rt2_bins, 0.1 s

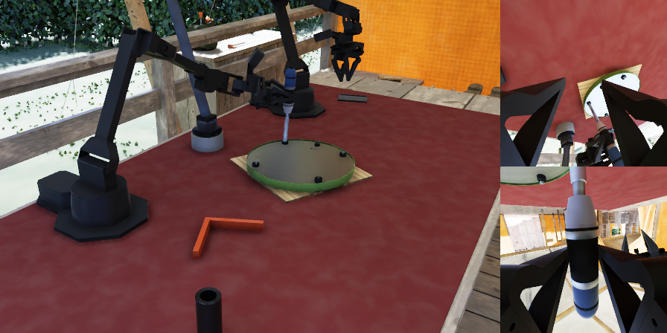R 234 100 182, 81 56 -18, -56 83 2, 31. L 296 336 190, 12 -33 -94, 76 -58 30, 44. Camera 879 -1085 589, -50 75 -43, 83 55 0

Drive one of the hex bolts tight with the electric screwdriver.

0 127 127 128 129 127 128 152 128 128 128 128 128 128 85
